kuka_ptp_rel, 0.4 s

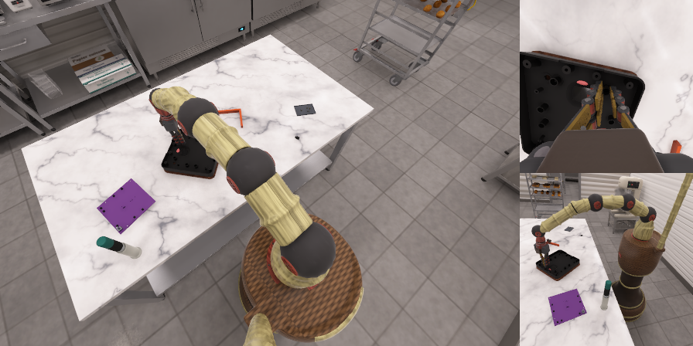R joints -2 66 16 41 0 57 -55, 840 31 47, 1 0 -100, 84 -54 0, 14. Torso joints 263. Base. Camera 35 151 976, 37 -30 -88, -62 -78 1

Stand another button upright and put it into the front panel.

PTP_REL {A1 0.13, A2 0.95, A3 -0.58, A4 -0.89, A5 0.02, A6 0.55, A7 -0.14}
GRIP(8.4)
